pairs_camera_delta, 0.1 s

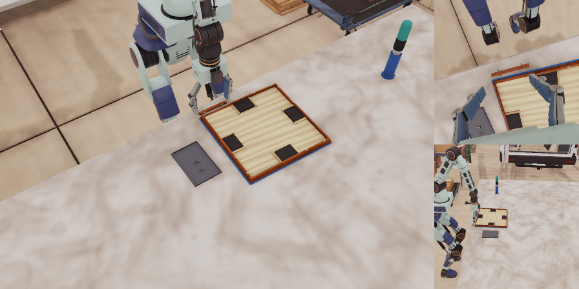R -20 -138 1453, 2 63 78, 85 -42 32, 112. Base. Camera 1099, -1 -63 -78

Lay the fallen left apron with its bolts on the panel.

position x=+1 y=-8 z=+22 rotation rx=-0.1 ry=-0.2 rz=-0.3 grip=+16 | base forward=+0 left=+0 turn_left=+0.0
